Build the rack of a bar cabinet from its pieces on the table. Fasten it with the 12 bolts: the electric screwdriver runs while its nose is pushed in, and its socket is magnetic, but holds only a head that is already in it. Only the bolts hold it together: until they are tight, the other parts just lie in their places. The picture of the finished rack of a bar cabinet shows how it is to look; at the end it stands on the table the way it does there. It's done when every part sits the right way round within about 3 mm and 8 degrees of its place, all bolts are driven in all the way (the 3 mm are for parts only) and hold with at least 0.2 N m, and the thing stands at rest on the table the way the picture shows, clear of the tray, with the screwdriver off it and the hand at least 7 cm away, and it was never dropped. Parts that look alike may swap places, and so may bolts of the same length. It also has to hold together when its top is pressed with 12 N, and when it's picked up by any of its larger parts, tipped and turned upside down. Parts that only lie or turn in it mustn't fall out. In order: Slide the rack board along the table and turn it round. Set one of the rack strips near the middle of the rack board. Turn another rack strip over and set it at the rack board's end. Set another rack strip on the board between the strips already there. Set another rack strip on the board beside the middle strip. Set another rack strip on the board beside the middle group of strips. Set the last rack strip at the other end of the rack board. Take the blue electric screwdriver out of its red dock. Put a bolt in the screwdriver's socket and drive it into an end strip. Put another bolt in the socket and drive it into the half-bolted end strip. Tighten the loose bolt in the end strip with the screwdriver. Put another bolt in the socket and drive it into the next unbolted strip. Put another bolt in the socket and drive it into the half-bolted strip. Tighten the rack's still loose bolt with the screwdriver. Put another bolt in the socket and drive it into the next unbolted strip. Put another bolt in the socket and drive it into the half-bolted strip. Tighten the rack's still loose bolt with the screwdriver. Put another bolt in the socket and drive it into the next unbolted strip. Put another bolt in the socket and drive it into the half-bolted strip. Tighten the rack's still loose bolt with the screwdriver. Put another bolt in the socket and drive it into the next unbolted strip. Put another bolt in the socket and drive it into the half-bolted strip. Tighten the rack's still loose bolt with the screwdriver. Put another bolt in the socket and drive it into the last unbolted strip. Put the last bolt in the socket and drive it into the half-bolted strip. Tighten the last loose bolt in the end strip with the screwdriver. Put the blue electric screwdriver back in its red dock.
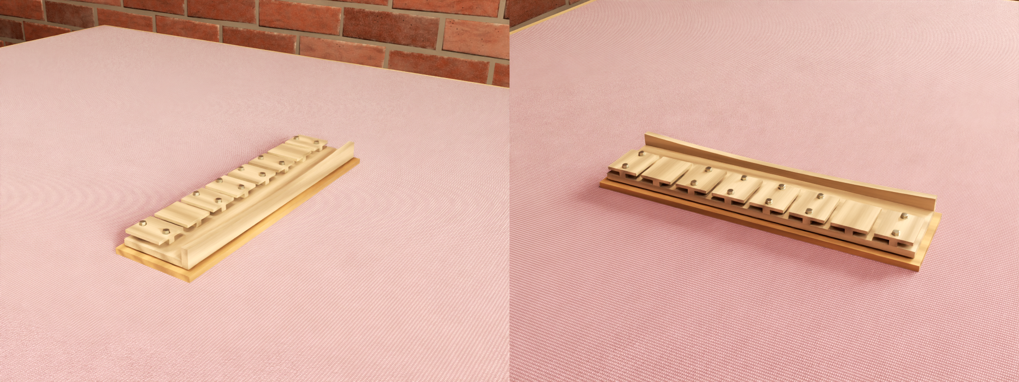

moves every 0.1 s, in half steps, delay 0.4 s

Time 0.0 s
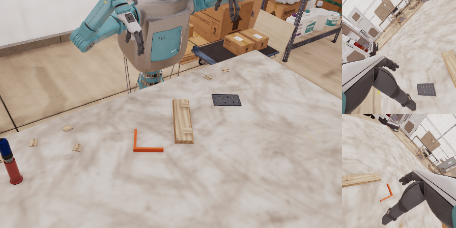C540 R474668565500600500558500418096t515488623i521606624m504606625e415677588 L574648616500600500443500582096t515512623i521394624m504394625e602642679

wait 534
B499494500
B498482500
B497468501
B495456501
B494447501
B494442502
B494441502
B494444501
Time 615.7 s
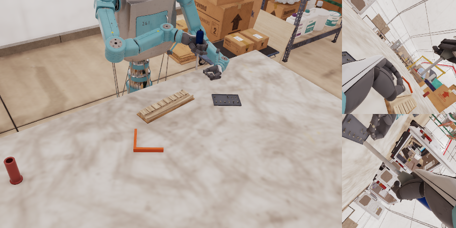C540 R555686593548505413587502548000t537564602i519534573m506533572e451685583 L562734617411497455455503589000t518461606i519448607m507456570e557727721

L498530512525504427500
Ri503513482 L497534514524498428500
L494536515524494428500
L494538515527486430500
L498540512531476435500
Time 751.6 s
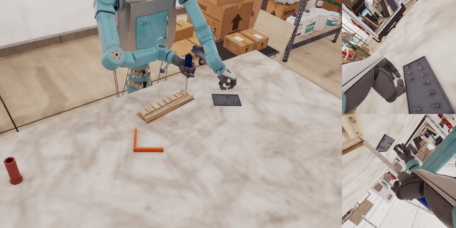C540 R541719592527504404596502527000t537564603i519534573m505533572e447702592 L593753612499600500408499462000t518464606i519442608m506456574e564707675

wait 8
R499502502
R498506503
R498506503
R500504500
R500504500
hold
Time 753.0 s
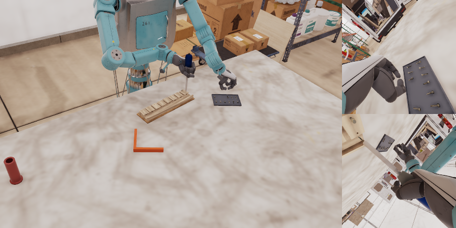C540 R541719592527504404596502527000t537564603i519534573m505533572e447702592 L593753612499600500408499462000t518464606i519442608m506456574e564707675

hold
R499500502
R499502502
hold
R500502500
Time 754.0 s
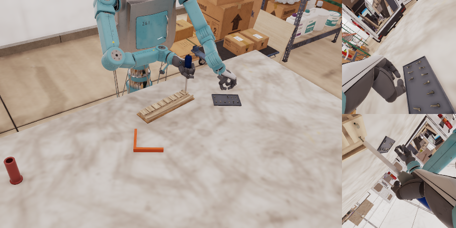C540 R541721593527504404596502527000t537564603i519534573m505533572e447703593 L593753612499600500408499462000t518464606i519442608m506456574e564707675

hold
hold
hold
Rm500511484
R500500500
R500498500
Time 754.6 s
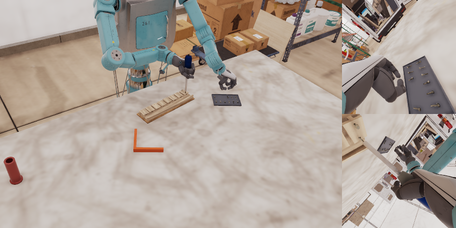C540 R541721593527505404596502527000t537564603i519534573m505533572e447703593 L593753612499600500408499462000t518464606i519442608m506456574e564707675

R501496498
R501494498
R501492498
R500492500
R500496500
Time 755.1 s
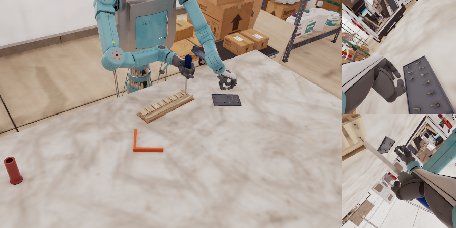C540 R541721593527505404596502527000t537564603i519534573m505533572e447703593 L593753612499600500408499462000t518464606i519442608m506456574e564707675

R500500500
R500502500i502513483
R502504501
Rm500511485e505496498
hold
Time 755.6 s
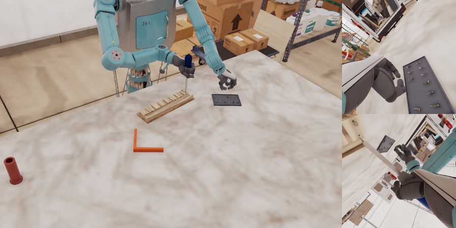C540 R541720593527504404596502527000t537564603i519534573m505533572e447702592 L593753612499600500408499462000t518464606i519442608m506456574e564707675

R500500500
R499502502
hold
hold
R500502500i503513483
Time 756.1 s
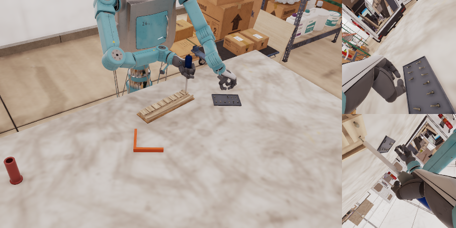C540 R541720593527504404596502527000t537564603i519534573m505533572e447702592 L593753612499600500408499462000t518464606i519442608m506456574e564707675

hold
hold
hold
hold
hold
hold
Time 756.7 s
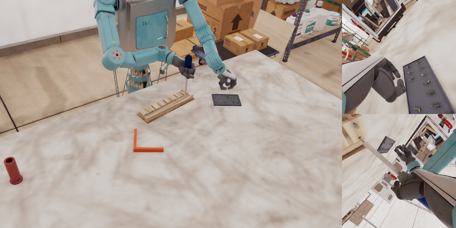C540 R541721593527505404596502527000t537564603i519534573m505533572e447702592 L593753612499600500408499462000t518464606i519442608m506456574e564707675

hold
Rm501511485
hold
hold
R501498498
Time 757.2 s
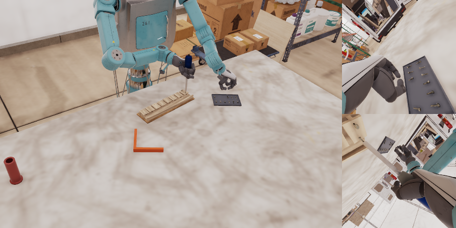C540 R541721593527505404596502527000t537564603i519534573m505533572e447702592 L593753612499600500408499462000t518464606i519442608m506456574e564707675

R501494498
R501492498
R500492500
Rm500511484
R498498499
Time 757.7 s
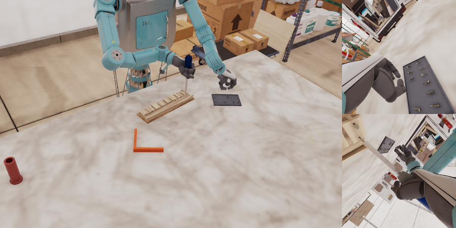C540 R541721593527505404596502527000t537564603i519534573m506533572e447702592 L593753612499600500408499462000t518464606i519442608m506456574e564707675

R498502499
hold
R500502500i502512482
hold
hold
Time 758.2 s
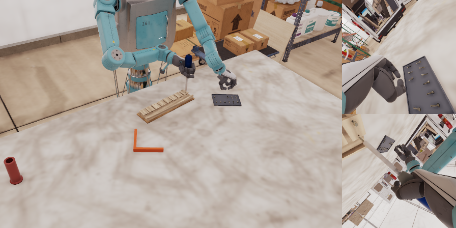C540 R541720593527504404596502527000t537564603i520534573m506533572e447702592 L593753612499600500408499462000t518464606i519442608m506456574e564707675

R500502500
Rm500511484
R500502500
hold
hold
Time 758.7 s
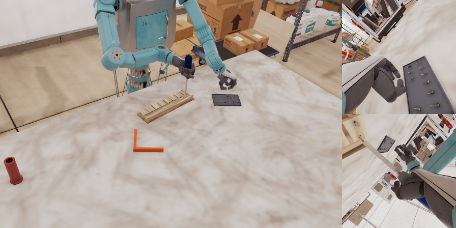C540 R541720592527504404596502527000t537564603i519534573m506533572e447702592 L593753612499600500408499462000t518464606i519442608m506456574e564707675

R500502500
Rm500511484
hold
hold
hold
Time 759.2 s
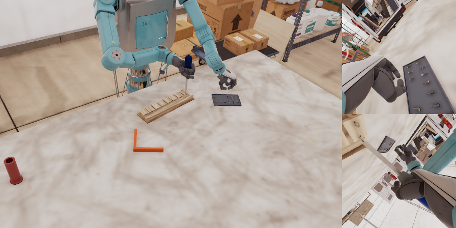C540 R541721592527505404596502527000t537564603i519534573m506533572e447702592 L593753612499600500408499462000t518464606i519442608m506456574e564707675

hold
hold
hold
Ri503513482
R500498500
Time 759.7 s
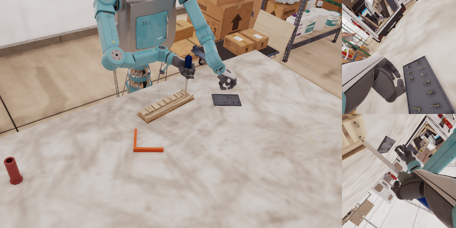C540 R541721592527505404596502527000t537564603i519534573m505533572e447702592 L593753612499600500408499462000t518464606i519442608m506456574e564707675

R500494500
R502492501
R502488501
hold
R500494500
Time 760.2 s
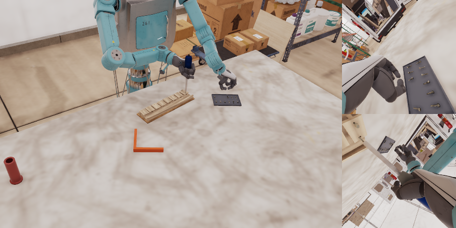C540 R541721592527505404596502527000t537564603i519534573m505533572e447702592 L593753612499600500408499462000t518464606i519442608m506456574e564707675

R500496500
hold
hold
hold
hold
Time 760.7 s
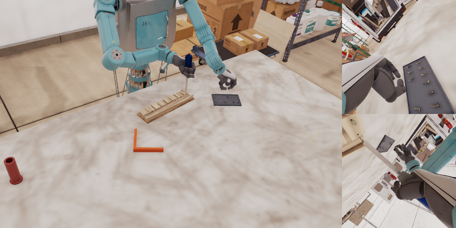C540 R541719593527504404596502527000t537563603i519534573m505533572e447702592 L593753612499600500408499462000t518464606i519442608m506456574e564707675

hold
hold
hold
hold
hold
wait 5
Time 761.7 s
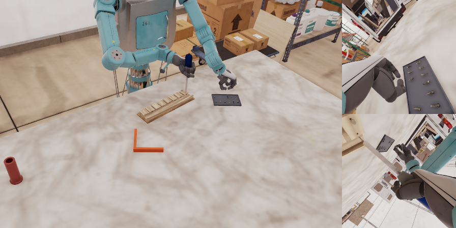C540 R541719593527504404596502527000t537563603i519534573m505533572e447702592 L593753612499600500408499462000t518464606i519442608m506456574e564707675

hold
hold
hold
hold
hold
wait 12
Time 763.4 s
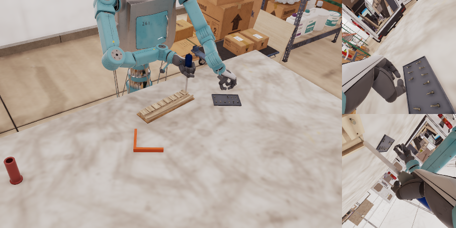C540 R541719593527504404596502527000t537563603i519534573m505533572e447702592 L593753612499600500408499462000t518464606i519442608m506456574e564707675

hold
hold
Ri502513482
hold
hold
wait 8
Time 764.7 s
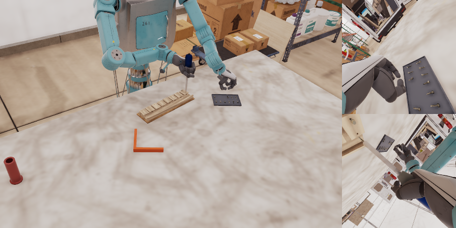C540 R541719593527504404596502527000t537564603i519534573m505533572e447702592 L593753612499600500408499462000t518464606i519442608m506456574e564707675

hold
hold
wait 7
Ri503513482
hold
hold
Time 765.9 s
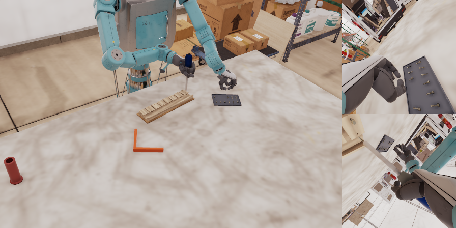C540 R541719593527504404596502527000t537564603i519534573m505533572e447702592 L593753612499600500408499462000t518464606i519442608m506456574e564707675

hold
hold
hold
hold
hold
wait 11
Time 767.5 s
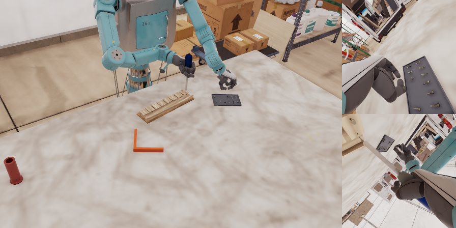C540 R541719593527504404596502527000t537563603i519534573m505533572e447702592 L593753612499600500408499462000t518464606i519442608m506456574e564707675

hold
hold
hold
hold
hold
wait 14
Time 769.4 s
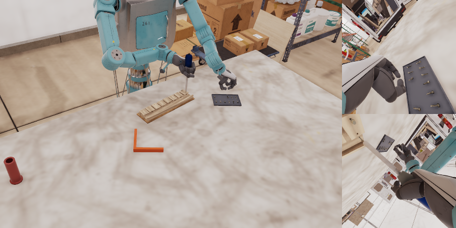C540 R541719593527504404596502527000t537563603i519534573m505533572e447702592 L593753612499600500408499462000t518464606i519442608m506456574e564707675

hold
R499500502
R497504501
R497508501
hold
R499502502
R499502502
hold
R500502500
Ri502513482
